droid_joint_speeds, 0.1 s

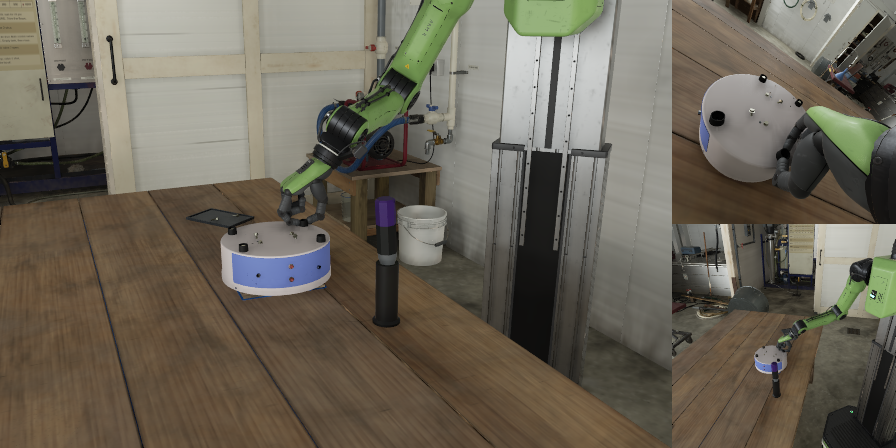R joints -10 30 98 -63 57, 417 -394 91, 1 2 -100, 71 -71 -1, 5, tips 18 32 106, 18 60 108, 7 44 66, -10 42 59. Torso joints 841. Base. Camera 1529 245 508, -85 -43 -31, -45 89 -1

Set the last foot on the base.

[-0.01, 0.01, 0.00, 0.00, 0.01, 0.92, 0.006, -0.010, -0.001, -0.001, 0.013, 0.000, 0.000, 0.000, 0.000, 0.000, 0.000, 0.000, 0.000, 0.000, 0.000, 0.00]
